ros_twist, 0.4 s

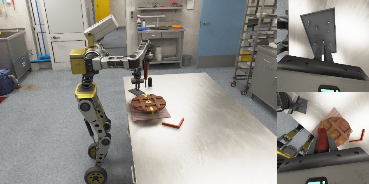R 462 -27 319, 0 0 -100, 87 -50 0, 31. L 415 183 37, 0 0 -100, 99 11 0, 8. Base. Camera 214 -1779 926, 10 90 -42, 99 -11 -1

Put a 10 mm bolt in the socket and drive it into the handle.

right_twist: {linear: {x: -0.062, y: 0.141, z: -0.009}, angular: {x: 0.00, y: 0.00, z: 0.00}}
right_gripper: {position: 0.000}
left_twist: {linear: {x: 0.000, y: 0.000, z: 0.000}, angular: {x: 0.00, y: 0.00, z: 0.00}}
left_gripper: {position: 0.009}
cmd_vel: {linear: {x: 0.000, y: 0.000}, angular: {z: 0.000}}
